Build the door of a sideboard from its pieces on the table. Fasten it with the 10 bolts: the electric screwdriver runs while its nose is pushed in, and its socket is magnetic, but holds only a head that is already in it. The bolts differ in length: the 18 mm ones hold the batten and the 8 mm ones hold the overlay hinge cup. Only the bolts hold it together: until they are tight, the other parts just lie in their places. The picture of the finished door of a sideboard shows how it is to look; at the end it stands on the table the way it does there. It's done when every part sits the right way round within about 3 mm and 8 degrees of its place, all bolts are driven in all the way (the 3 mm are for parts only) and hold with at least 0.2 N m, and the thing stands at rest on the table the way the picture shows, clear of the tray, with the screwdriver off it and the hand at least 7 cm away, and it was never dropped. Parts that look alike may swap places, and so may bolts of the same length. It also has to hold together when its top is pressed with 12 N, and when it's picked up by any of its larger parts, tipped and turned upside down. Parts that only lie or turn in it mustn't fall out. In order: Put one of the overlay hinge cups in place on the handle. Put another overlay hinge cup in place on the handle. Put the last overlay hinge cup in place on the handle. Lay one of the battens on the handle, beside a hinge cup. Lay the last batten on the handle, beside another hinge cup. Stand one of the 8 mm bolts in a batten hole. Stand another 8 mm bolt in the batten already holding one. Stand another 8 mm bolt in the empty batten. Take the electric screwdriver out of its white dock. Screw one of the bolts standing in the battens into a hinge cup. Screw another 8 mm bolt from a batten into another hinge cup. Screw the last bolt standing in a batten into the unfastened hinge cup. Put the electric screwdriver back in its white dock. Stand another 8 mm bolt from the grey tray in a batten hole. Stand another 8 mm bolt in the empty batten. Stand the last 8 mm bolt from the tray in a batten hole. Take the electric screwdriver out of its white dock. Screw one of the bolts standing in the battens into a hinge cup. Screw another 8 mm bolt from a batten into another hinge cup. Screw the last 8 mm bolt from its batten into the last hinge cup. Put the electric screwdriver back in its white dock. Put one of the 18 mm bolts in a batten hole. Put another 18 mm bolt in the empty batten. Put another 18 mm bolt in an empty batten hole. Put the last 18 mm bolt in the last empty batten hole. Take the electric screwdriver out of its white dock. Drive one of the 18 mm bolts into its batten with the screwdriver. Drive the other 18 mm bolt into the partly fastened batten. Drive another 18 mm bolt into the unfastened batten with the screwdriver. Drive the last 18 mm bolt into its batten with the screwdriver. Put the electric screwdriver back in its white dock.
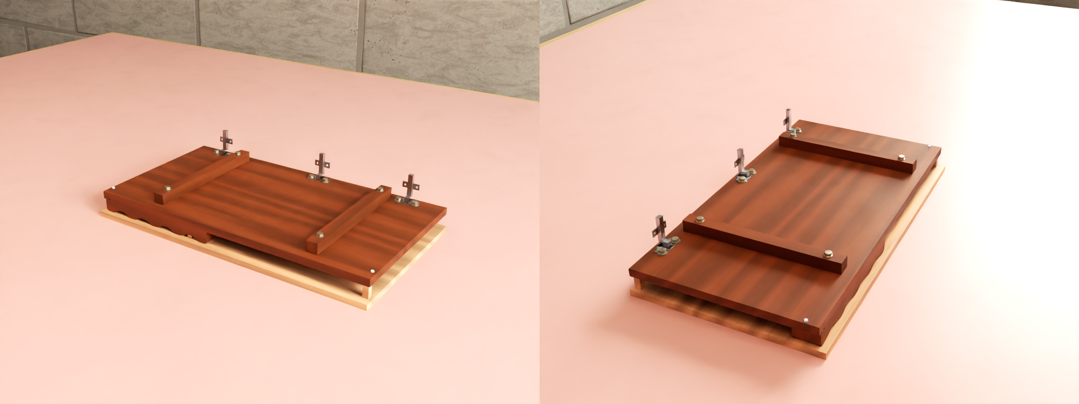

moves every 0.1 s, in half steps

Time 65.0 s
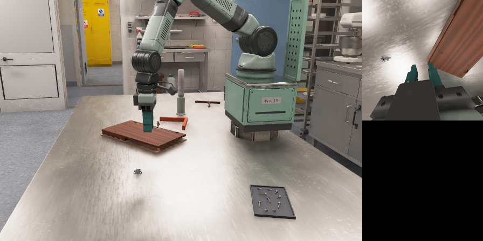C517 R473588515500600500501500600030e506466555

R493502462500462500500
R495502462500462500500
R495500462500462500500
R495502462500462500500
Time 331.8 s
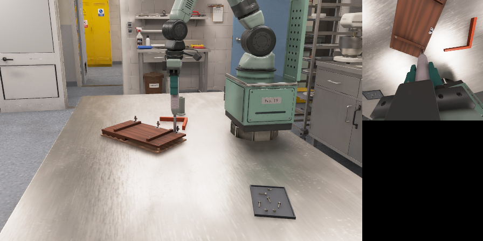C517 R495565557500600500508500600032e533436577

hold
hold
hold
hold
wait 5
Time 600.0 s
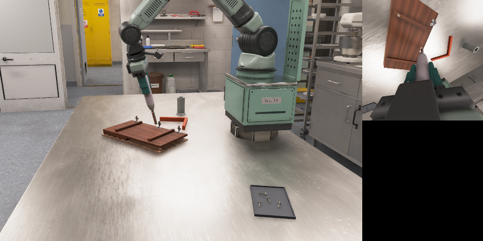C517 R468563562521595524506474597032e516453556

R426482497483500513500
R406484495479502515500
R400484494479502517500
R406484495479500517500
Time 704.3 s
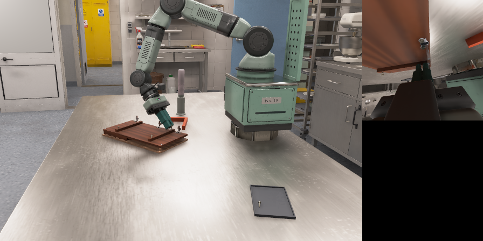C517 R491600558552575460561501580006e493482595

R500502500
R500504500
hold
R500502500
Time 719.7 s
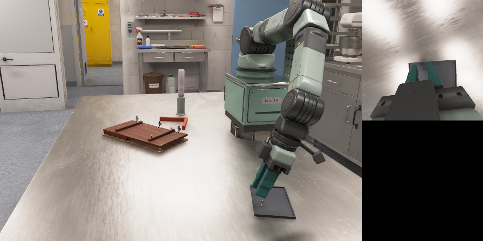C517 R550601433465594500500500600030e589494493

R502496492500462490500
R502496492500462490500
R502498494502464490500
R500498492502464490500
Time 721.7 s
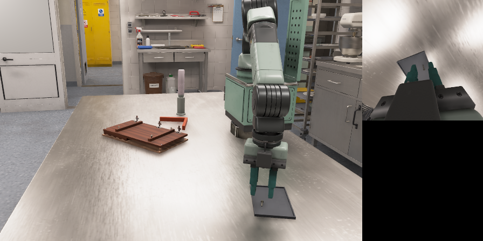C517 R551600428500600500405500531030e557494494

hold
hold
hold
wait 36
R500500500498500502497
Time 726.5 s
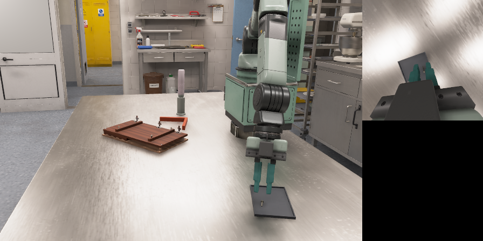C517 R552600430489592463404500529018e565479498

R506502508464498511497
R506506510466498511500
R506508508468500511500
R502512506472500509500
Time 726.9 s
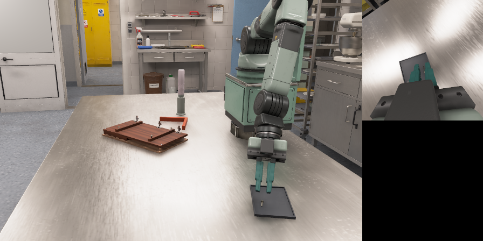C517 R553601432483580443404500528015e581480497

R502518504478500507500
R500520504486500503500
R502518502494500502503
R498510500
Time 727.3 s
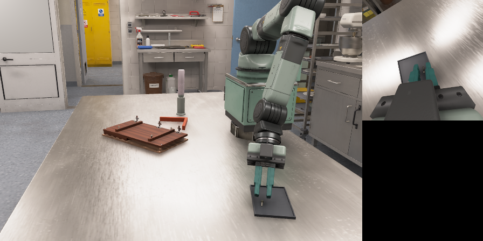C517 R553605433481574436404500528018e587486495

R500506500500500500497
R500502500500500500500
hold
R500500500
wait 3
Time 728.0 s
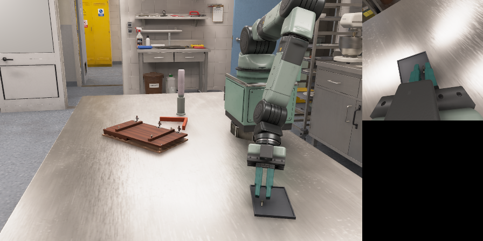C517 R553605433481574436404500528015e587487495

R500500500500500500503
hold
R500500500500500500497
hold
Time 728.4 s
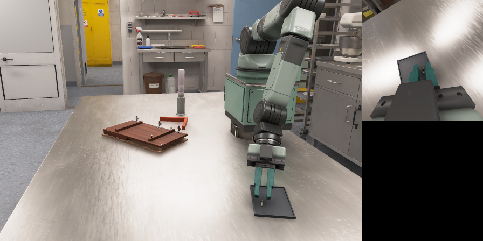C517 R553605433481574436404500528018e587487495

hold
hold
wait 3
R500500500500500500503
hold
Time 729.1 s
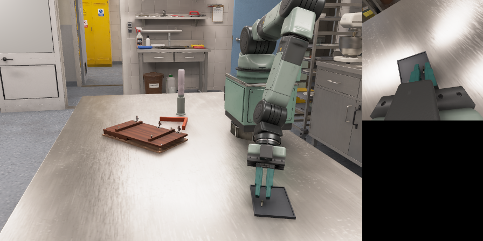C517 R553605433481574436404500528018e587487495

R500502500500500500497
R500508500
R502510500
R500508500
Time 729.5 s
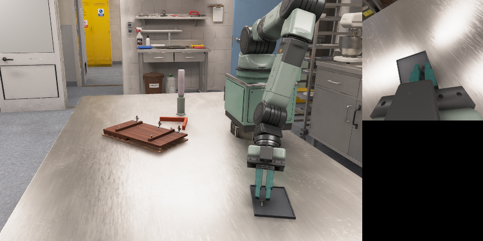C517 R553607433481575436404500528015e587488494

R500506498
R500506500
R500504500500500500503
R500502500
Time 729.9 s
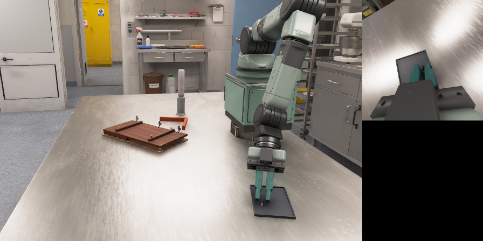C517 R553608433481574436404500528015e587489494

R500502500
R500504500500500500497
hold
R500502500
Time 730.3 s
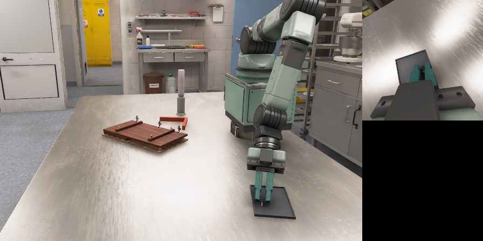C517 R553608433481574436404500528015e587489494

R500500500
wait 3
R500500500500500500503
R500500500500500500503
R500500500500500500495
hold
hold
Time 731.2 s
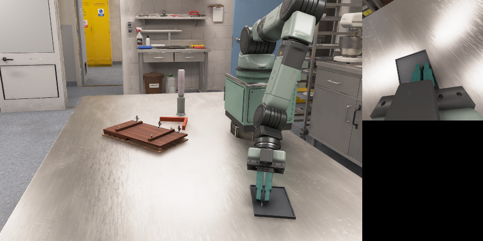C517 R553608433481574436404500528009e587489494

R500500500500500500497
hold
R500500500500500500497
hold
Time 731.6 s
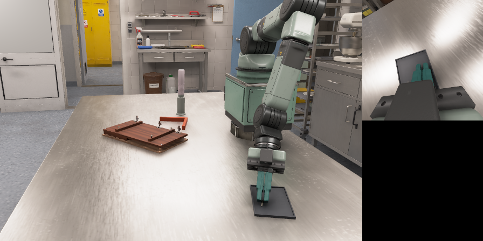C517 R553608433481574436404500528006e587489494

hold
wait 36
R500490500
R500480500
R500474500
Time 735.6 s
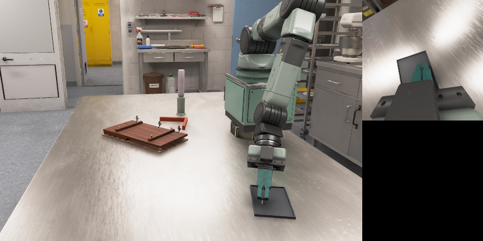C517 R553605433481574436404500528006e587488494

R500472502
R494472512506498500500
R485468525512496500500
R470468549520494503500
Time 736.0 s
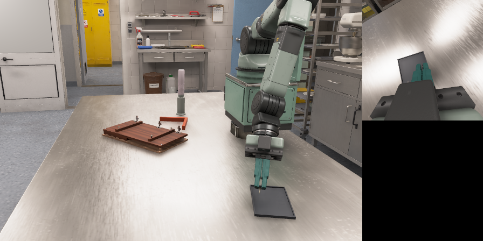C517 R551599437482578440404498526006e584480497

R460472567528492503500
R451478584534490505500
R447484590536488507500
R445488594536484509500
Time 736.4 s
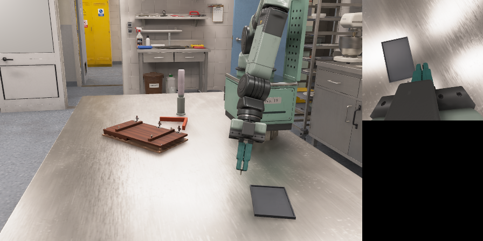C517 R541595454482589458402489518006e573469502

R445490592534484509500
R442490596534484509500
R442492598534482509500
R440494596532480511500
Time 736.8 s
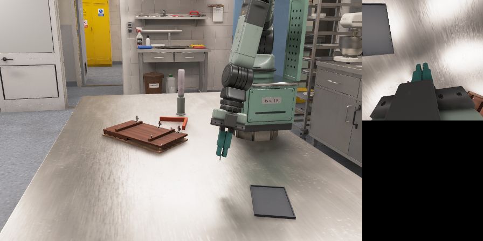C517 R529593473480595477402480501006e563462509

R442494596528480511500
R440496598526480511500
R441496594524480511500
R441496592520478509500
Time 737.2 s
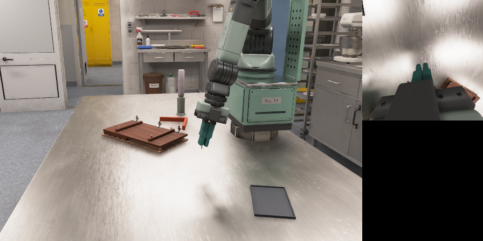C517 R517592493475596490405474483006e557459512

R441496592514478507500
R441496590508478504500
R443498588504478502500e474506503
R443498590506478502500
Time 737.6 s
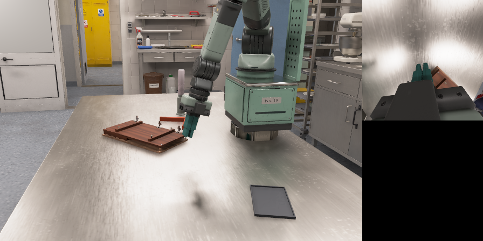C517 R505591511474596491410473466006e552459514

R443500590510480502500
R441500592518480503500
R440502596522478505500e462520501
R441502594526478507500
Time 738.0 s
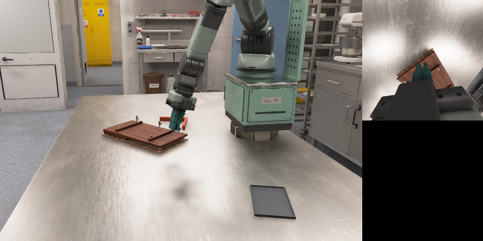C517 R493592531473596499417476449006e544462515

R440502596528480507500e477536485
R441502594530482507500
R441502594530482509500
R441504594532482511500
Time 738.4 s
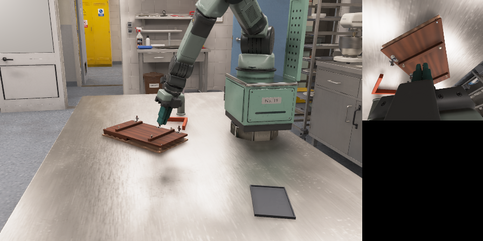C517 R481592550467593515426484435006e538470512

R438504596534482513500
R441504592534484513500e496604454
R443506588532486513500
R445508582529488515500
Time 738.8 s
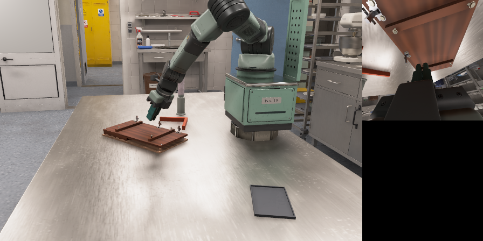C517 R469593569456585531435494424006e536490503

R451510570527490515500
R462514557522494513500
R472518541516496511500
R485518523508498506500
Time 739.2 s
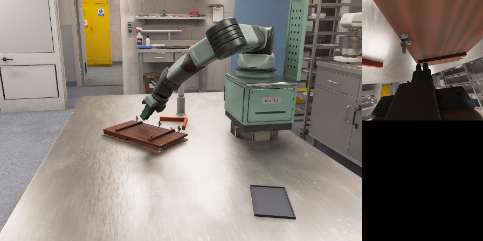C517 R461597580448576540439500421006e535511500

R494514508
hold
R500504500
hold
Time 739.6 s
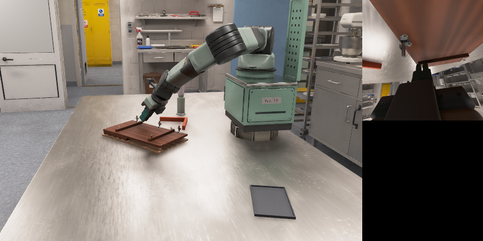C517 R461598581448575540439500421006e535515500

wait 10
R498500502
R496500506
R492500508
R492500508
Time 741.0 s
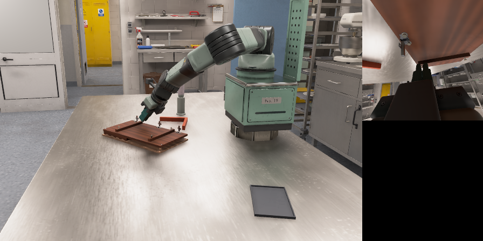C517 R460598581448575540439500421006e534515500

R492500506
R492502504e498514500
R492502504
R496504504
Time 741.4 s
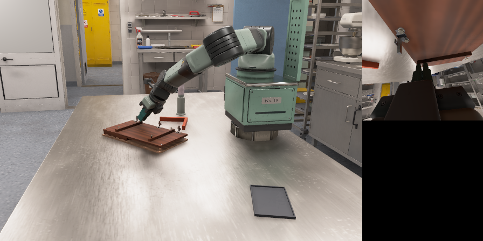C517 R458598582448575540439500421006e533517501

R498504504
hold
hold
R500502500
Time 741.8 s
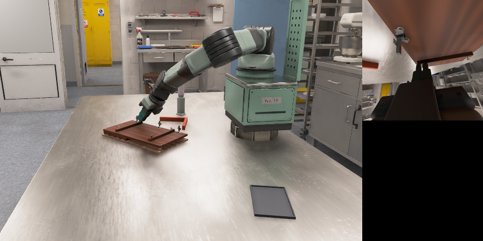C517 R458599583448575540439500421006e532518501

hold
R500504500
hold
R500504500
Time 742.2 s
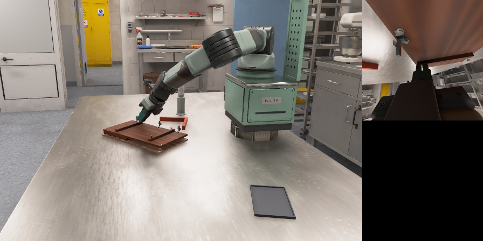C517 R458599583448575540439500421006e532518501

hold
R500502500
R500502500
R500504500
R500504500
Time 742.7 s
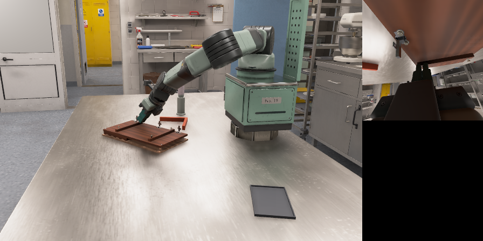C517 R458600583448575540439500421006e532519501

R500504500
hold
R500502502
hold
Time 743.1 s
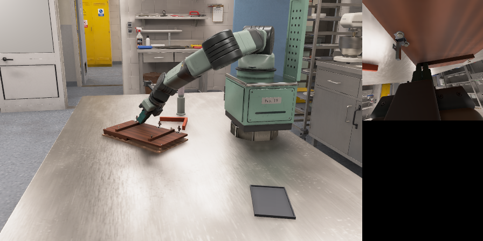C517 R458601583448575540439500421006e532519501

R500500500
hold
hold
hold
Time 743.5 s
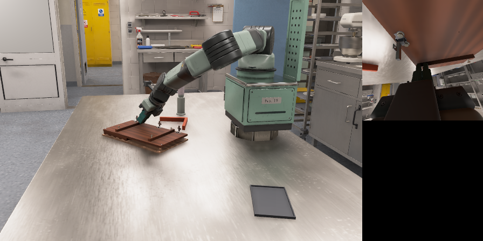C517 R458601583448575540439500421006e532519501

hold
hold
hold
hold
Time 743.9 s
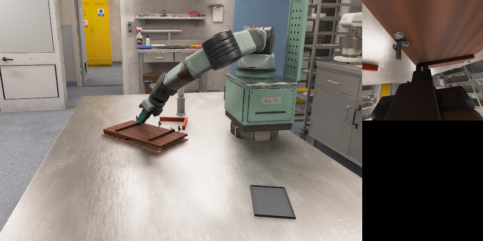C517 R458601583448575540439500421006e532519501

hold
hold
hold
hold
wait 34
